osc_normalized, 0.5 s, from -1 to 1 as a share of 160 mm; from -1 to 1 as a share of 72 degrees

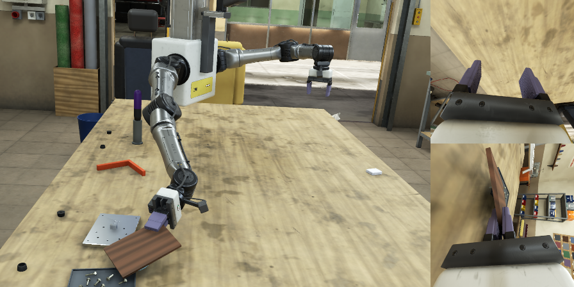R 441 -929 67, 6 -94 -33, 2 -32 95, 6. L 560 224 251, 1 0 -100, -100 0 -1, 74. Base. Camera 998 -1805 633, -40 87 -31, 90 43 6

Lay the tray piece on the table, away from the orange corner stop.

[0.032, 0.106, 0.004, 0.002, -0.002, -0.022, 1.00, 0.000, 0.000, 0.000, 0.000, 0.000, 0.000, -0.57, 0.000, 0.000, 0.000]
